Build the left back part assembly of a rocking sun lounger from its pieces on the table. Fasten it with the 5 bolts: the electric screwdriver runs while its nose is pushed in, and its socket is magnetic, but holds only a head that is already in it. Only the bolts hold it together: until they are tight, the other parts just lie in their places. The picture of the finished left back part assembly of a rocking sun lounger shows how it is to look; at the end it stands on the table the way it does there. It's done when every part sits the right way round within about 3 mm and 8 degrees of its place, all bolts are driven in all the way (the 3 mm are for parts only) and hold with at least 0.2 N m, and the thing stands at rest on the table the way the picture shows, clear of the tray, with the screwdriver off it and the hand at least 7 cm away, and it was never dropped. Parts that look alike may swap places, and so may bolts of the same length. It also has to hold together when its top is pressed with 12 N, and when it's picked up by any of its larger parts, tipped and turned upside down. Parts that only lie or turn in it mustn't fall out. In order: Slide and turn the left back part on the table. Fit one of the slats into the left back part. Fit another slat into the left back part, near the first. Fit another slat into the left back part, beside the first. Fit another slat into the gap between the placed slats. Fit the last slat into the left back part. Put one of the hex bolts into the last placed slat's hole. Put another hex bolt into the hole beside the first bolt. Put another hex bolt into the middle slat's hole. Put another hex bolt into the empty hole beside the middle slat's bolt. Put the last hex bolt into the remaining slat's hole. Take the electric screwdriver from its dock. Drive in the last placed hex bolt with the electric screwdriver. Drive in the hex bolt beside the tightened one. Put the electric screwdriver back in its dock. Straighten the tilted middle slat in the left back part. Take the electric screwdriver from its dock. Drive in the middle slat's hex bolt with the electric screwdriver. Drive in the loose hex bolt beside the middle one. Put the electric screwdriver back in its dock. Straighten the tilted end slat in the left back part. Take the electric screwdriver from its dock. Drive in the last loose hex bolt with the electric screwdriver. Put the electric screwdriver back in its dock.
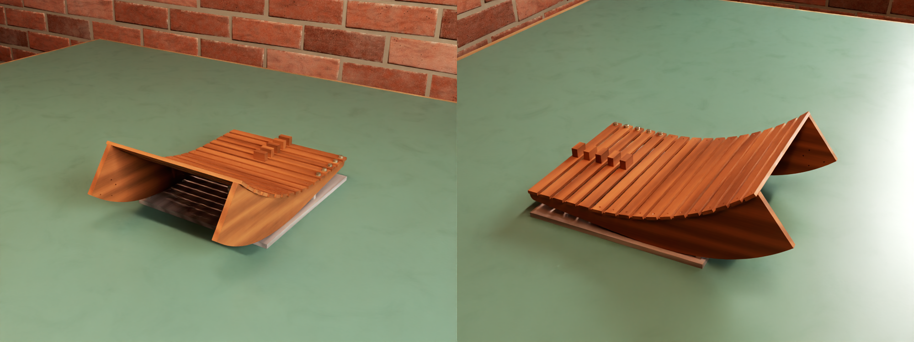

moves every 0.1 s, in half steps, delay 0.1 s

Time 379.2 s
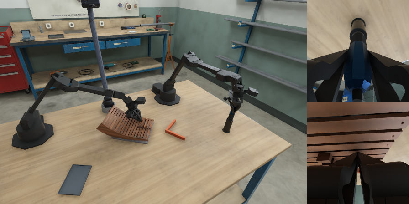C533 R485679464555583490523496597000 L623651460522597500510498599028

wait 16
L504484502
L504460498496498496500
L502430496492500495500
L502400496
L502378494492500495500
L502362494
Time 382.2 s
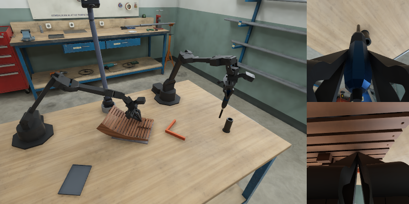C533 R485679464555583490523496597000 L602625456518598497533497595028

L345472479496554502500
L343470479494556501500
L343470477494556501500
L345470477492558501500
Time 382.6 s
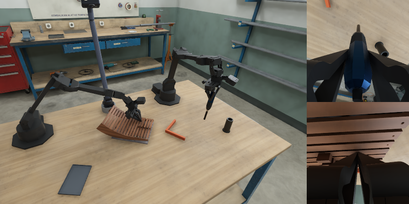C533 R485679464555583490523496597000 L576626450513599494562497579028

L347472477492558501500
L351476477492558501500
L353480478492558501500
L354488476492558501500
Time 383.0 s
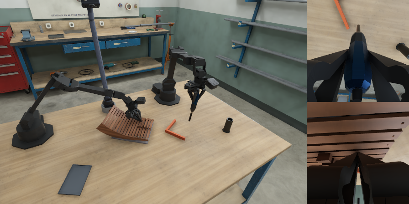C533 R485679464555583490523496597000 L556626446509599491581498559028

L352496475492556501500
L352500473492556501500
L350504471490556501500
L350508469490556501500
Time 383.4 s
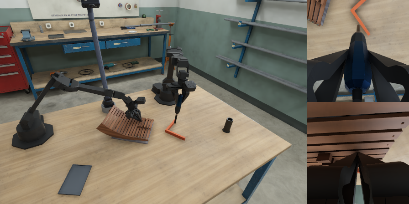C533 R485679464555583490523496597000 L531629441505599487596499529028

L348502469490554501500
L348496469488554501500
L348490467488554503500
L348488467486552503500
